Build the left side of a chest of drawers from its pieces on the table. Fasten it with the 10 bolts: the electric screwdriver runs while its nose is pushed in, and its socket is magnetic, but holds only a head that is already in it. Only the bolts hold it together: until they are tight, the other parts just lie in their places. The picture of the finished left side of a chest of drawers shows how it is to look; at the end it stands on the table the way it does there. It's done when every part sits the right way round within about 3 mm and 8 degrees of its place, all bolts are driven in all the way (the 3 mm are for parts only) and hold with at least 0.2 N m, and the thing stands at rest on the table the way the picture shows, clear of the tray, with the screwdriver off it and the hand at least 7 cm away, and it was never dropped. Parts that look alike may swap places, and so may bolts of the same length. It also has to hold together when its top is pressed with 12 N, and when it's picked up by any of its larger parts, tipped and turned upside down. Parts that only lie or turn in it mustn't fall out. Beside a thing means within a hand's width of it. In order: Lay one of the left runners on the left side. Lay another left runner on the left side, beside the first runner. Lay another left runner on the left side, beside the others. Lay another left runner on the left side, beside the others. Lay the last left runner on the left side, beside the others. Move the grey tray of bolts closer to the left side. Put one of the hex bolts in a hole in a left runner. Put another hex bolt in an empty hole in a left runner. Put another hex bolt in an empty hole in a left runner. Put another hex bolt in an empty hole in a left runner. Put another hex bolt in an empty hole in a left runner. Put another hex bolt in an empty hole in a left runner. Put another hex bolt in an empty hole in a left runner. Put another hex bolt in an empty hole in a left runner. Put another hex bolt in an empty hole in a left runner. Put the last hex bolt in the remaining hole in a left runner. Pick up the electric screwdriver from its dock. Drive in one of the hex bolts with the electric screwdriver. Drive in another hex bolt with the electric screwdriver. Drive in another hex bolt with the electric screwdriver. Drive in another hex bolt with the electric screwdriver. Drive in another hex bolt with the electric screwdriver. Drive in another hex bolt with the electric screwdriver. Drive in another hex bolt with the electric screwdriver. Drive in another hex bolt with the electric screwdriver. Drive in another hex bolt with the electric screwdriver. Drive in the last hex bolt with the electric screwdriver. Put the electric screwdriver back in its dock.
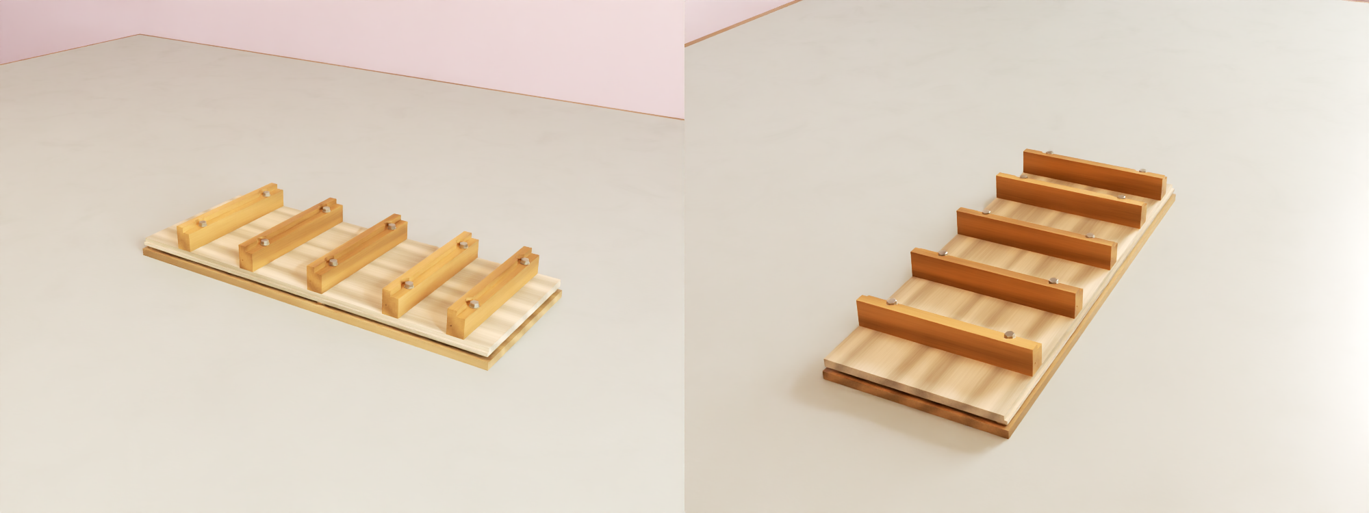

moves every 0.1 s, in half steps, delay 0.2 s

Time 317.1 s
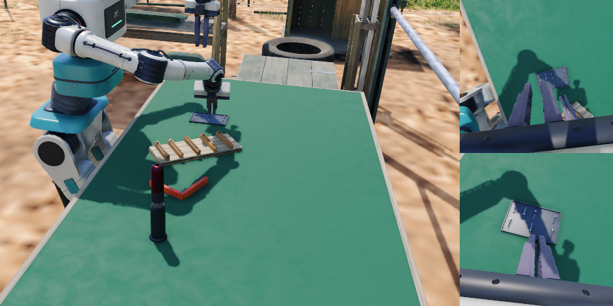C527 R494684697501584555600500498006e450610602 L479632739499600499598501479018e441579802

R472494416462498503500
R470496415463498502500
R470494415464500503500
R467492416463500504500
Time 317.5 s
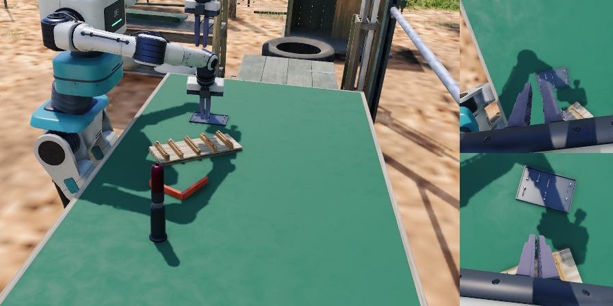C527 R487683678500595530600501498006e451596598 L479632739499600499598501479018e441578802

R465492416463500504500
R464492418463500502500e495458504
R465492419463500502500
R467492420463500504500
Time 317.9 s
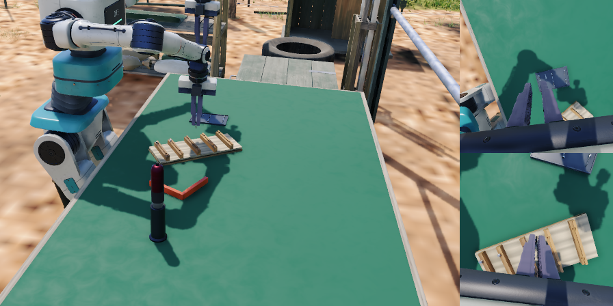C527 R480681659498600503600502497006e449586596 L479632739499600499598501479018e441578802

R469494421463500504500
R472498426464500503500
R477502434467500502500
R481510449472500503500e507494529
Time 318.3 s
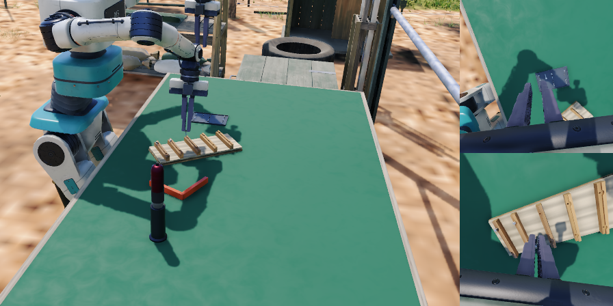C527 R473679642497597476600502497006e448579597 L479632739499600499598501479018e441579802

R487516465474500502500
R493522478480500501500
R496530488484500502500
R497526493488500499500
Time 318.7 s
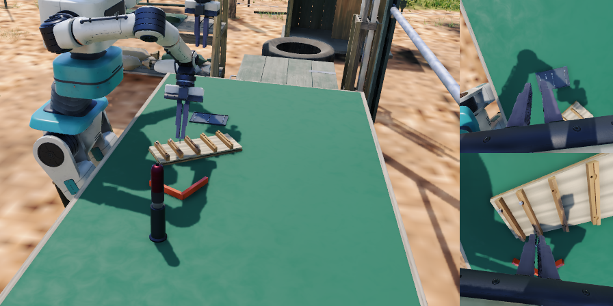C527 R469682631496590456600503496006e450578602 L479632739499600499598501479018e441580802

R499518497493500500500
R500510500
hold
hold
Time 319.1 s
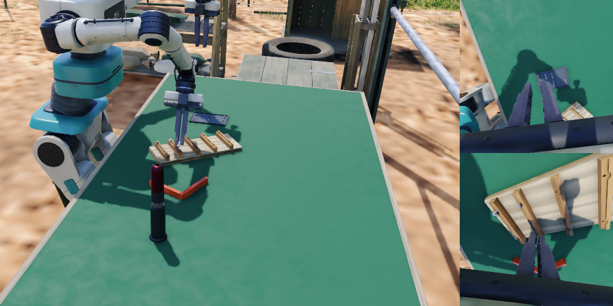C527 R469687630495586449600503496006e452582608 L479632739499600499598501479018e441580801

hold
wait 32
R500502500
R502504501
R502504501
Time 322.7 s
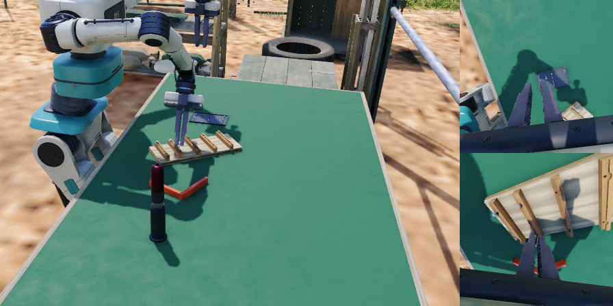C527 R469687630495586450600503496006e452583608 L479632739499600499598501479018e441580802

R500504500
hold
R501502498
R501502498e500510493
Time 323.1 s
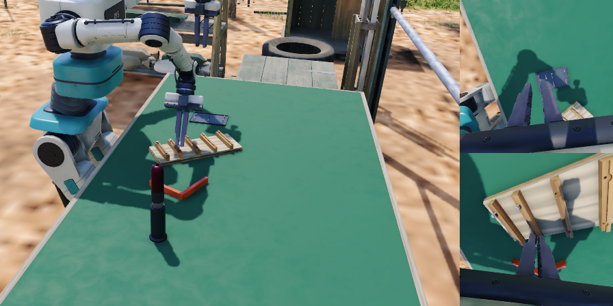C527 R469688630495586450600503496006e453583609 L479632739499600499598501479018e441580802

R498504499
R498504499e501516491
R499504502
R500504500
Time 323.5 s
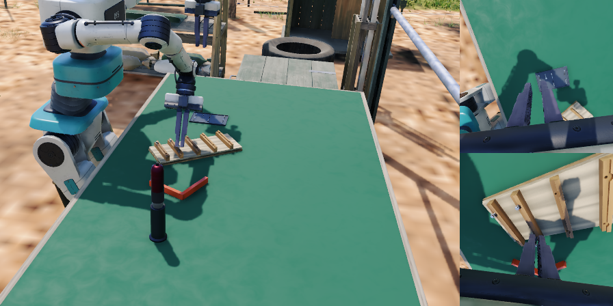C527 R469688630495586450600503496006e453585608 L479632739499600499598501479018e441580802

hold
hold
hold
hold
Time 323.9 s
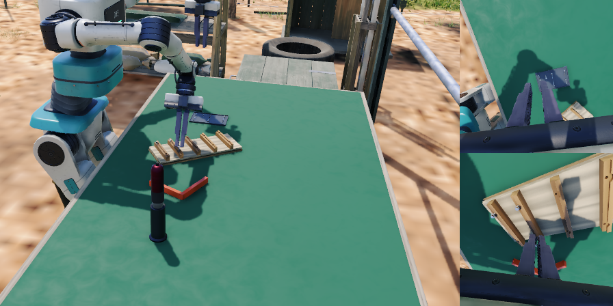C527 R469688630495586449600503496006e453586607 L479632739499600499598501479018e441579802

hold
hold
hold
hold
hold
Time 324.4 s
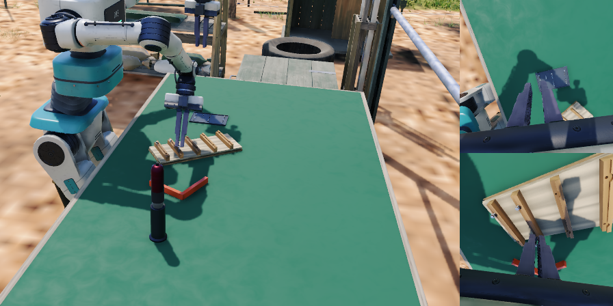C527 R469688630495586449600503496006e453586607 L479632739499600499598501479018e441579802

hold
hold
hold
hold
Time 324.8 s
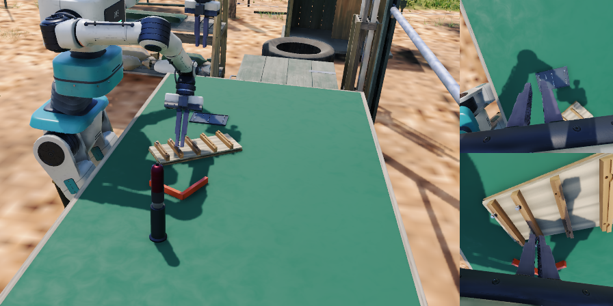C527 R469688630495586449600503496006e453586607 L479632739499600499598501479018e441579802

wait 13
R500502500
R500500500
hold
R500502500
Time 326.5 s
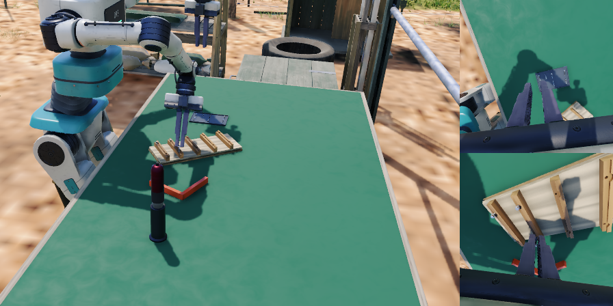C527 R469688630495586449600503496006e453586607 L479632739499600499598501479018e441579802

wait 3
R498502499
hold
hold
R500502500
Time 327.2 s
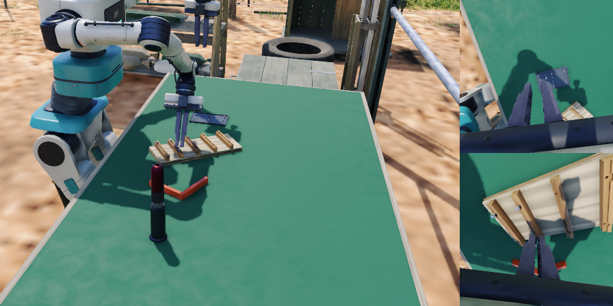C527 R469689630495586450600503496006e453586607 L479632739499600499598501479018e441579802

hold
R502502501
hold
hold
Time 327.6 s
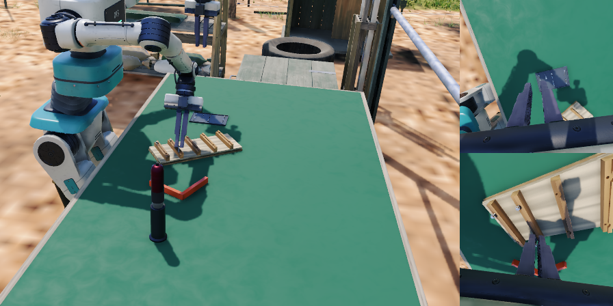C527 R469689630495586450600503496006e453586606 L479632739499600499598501479018e441579802

hold
hold
hold
hold
hold
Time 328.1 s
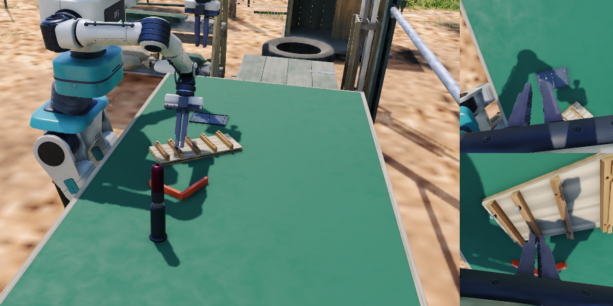C527 R469689630495586450600503496006e453587607 L479632739499600499598501479018e441579802

hold
hold
hold
hold
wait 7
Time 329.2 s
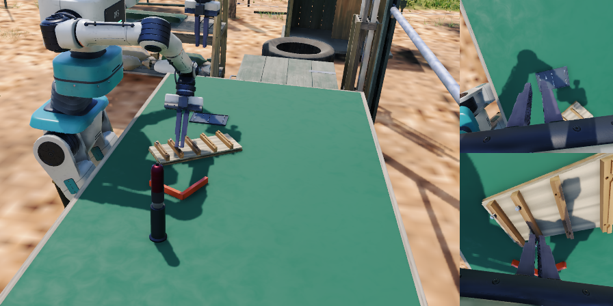C527 R469689630495586450600503496006e453587607 L479632739499600499598501479018e441579802

hold
hold
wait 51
R498502499
R498504499500500500514
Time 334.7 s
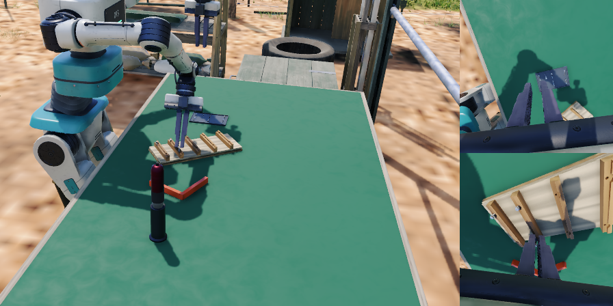C527 R469689630495586450600503496006e453587607 L479632739499600499598501479018e441579802

R500504500500500500512
hold
hold
hold
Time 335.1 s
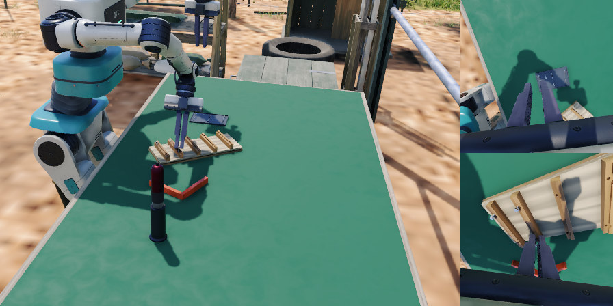C527 R469690630495586450600503496006e453587607 L479632739499600499598501479018e441579802

hold
R500496500
R500488500
R501476503
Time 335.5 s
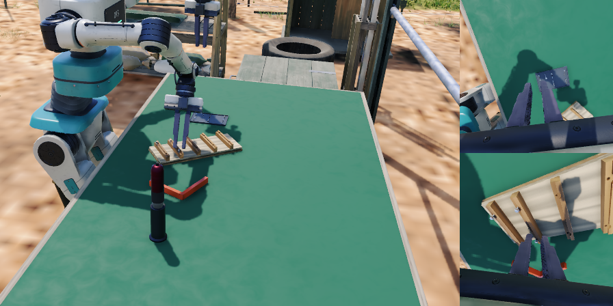C527 R469690630495586450600503496018e453587607 L479632739499600499598501479018e441579802

R504460512504500501500
R505454528512500501500
R508464549523502498500
R511482570533502498500
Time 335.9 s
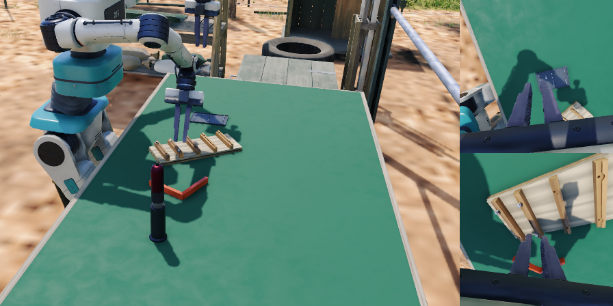C527 R470683632495588452600503496018e452584606 L479632739499600499598501479018e441579802

R514498579536500497500
R515506585537500498500
R515506585537502498500
R516506583538502497500
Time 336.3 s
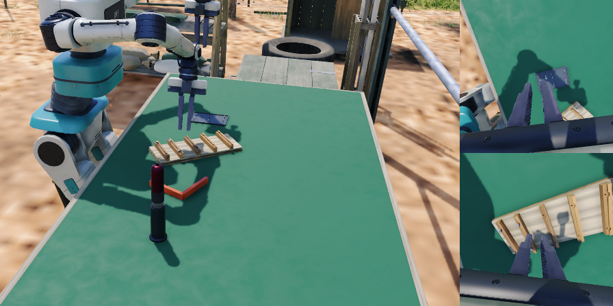C527 R472680647497597474600502496018e451582602 L479632739499600499598501479018e441579802

R515508585538502497500
R515508585538502497500
R515506585538500497500
R516506583538500497500
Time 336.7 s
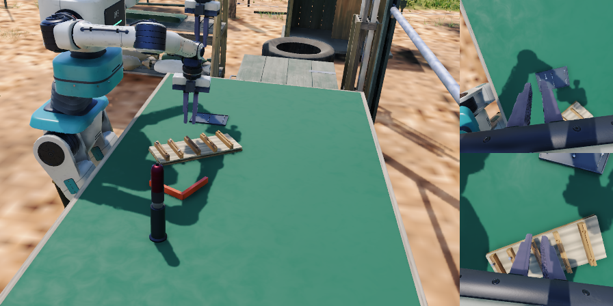C527 R475681667498600503600502495018e451587599 L479632739499600499598501479018e441579802

R515504585538502497500
R515502585538502497500
R515502582538502497500e498540499
R513502581539502495500
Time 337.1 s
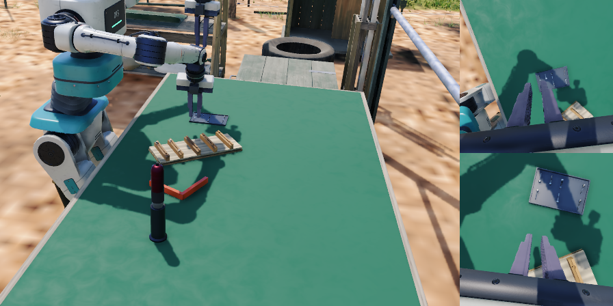C527 R479682685500595531600502495018e451596598 L479632739499600499598501479018e441579802

R512502583539502495500
R511506580538502497500
R511512573536502497500
R511518563531502497500
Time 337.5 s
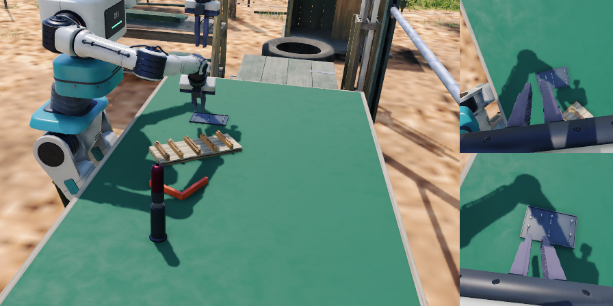C527 R482683704503582557600501494018e450606599 L479632739499600499598501479018e441580802

R509524552528502497500
R507528541524502497500
R503530528519502496500
R502530518516502498500
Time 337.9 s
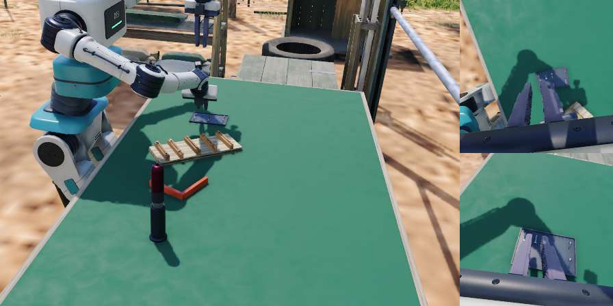C527 R484687717505567574600501493018e448621602 L479632739499600499598501479018e441579802

R501524510510502499500
R501514506506500499500
R501506503
R499502502
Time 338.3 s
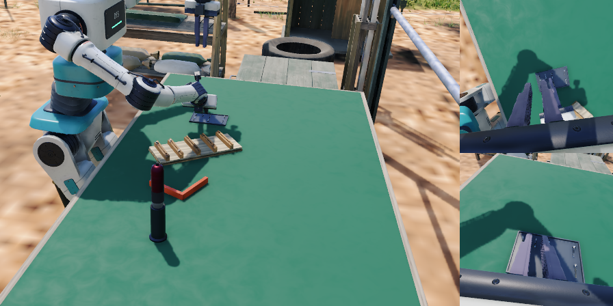C527 R485693720506559580600500492018e443631604 L479632739499600499598501479018e441580802

hold
hold
hold
hold
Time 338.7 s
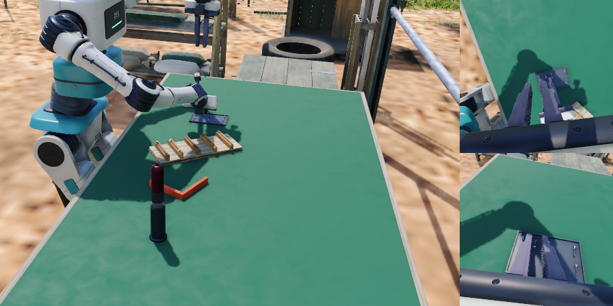C527 R485694720506559581600500492018e443633604 L479632739499600499598501479018e441580802

hold
hold
hold
hold
